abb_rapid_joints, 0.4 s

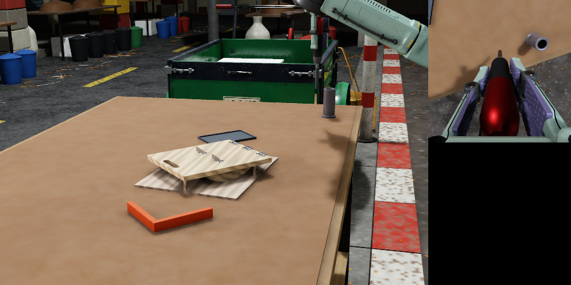R joints -7 116 78 92 63 100 -67, 584 -344 263, 0 0 -100, -38 -93 0, 29. Torso joints 611. Base. Camera 386 1511 483, 27 -92 -28, -96 -27 -2
MoveAbsJ [-7.4,115.5,78.0,91.7,63.4,100.2,-67.2], vmax, fine, tool0;
g_MoveTo 29.3;
Set_torso [611.1];
Set_base [0.0,0.0,0.0];

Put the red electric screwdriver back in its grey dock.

MoveAbsJ [7.3,115.4,81.5,82.8,65.4,100.7,-67.1], vmax, fine, tool0;
g_MoveTo 15.0;
Set_torso [609.9];
